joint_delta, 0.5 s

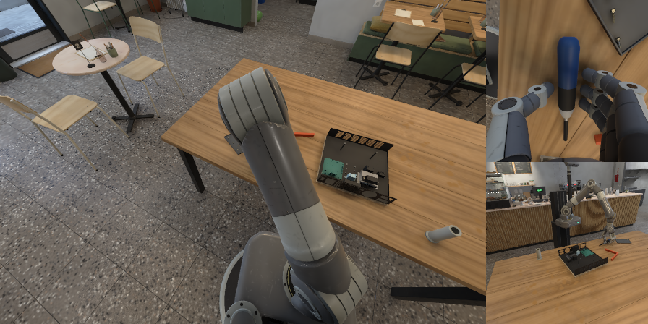R joints -50 44 -36 107 23 47 -20, 553 186 24, 2 -3 -100, 100 2 2, 45, tips 0 -35 176, 30 33 178, 0 33 178, -30 34 178. Torso joints 691. Base. Head 12 56. Camera 10 172 788, 55 12 -83, 21 -98 0

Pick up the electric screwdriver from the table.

R500503501496500501501498t500499500i500499500m500499500r500498501 B500500500
